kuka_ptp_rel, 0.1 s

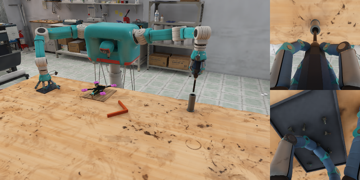R joints 78 61 -98 90 -88 59 -155, 486 -325 2, 0 1 -100, 95 32 0, 0, tips 0 -6 110, 90 0 113, 0 6 110, -91 0 113. L joints 63 94 -54 49 -85 100 -72, 382 729 254, 0 0 -100, 71 -70 0, 28, tips 0 21 122, 21 0 122, 0 -21 122, -20 0 122. Torso joints 395. Base. Camera 1450 790 635, -83 -34 -44, -38 93 0

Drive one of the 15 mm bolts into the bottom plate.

R: PTP_REL {A1 0.37, A2 0.44, A3 0.17, A4 0.52, A5 0.17, A6 0.42, A7 0.08}
R: GRIP(0.2)
R: SET_thumb({thumb_x 0.0, thumb_y 1.0, thumb_z -0.9})
R: SET_index({index_x -1.0, index_y 0.0, index_z -0.1})
R: SET_middle({middle_x 0.0, middle_y 0.0, middle_z -1.0})
L: GRIP(12.9)
